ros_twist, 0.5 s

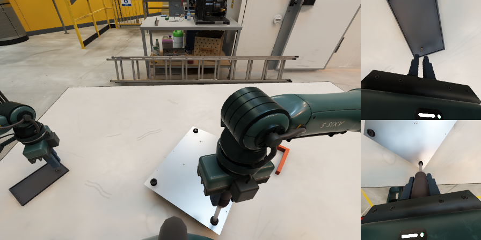R 268 -97 191, -1 0 -100, 19 -98 0, 30. L 470 414 50, 0 0 -100, 92 38 0, 12. Base. Camera 114 -3 531, 76 -3 -65, -3 -100 0

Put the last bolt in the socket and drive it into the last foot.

right_twist: {linear: {x: -0.002, y: 0.000, z: -0.004}, angular: {x: 0.00, y: 0.00, z: 0.00}}
right_gripper: {position: 0.001}
left_twist: {linear: {x: 0.000, y: 0.000, z: 0.000}, angular: {x: 0.00, y: 0.00, z: 0.00}}
left_gripper: {position: 0.012}
cmd_vel: {linear: {x: 0.000, y: 0.000}, angular: {z: 0.000}}
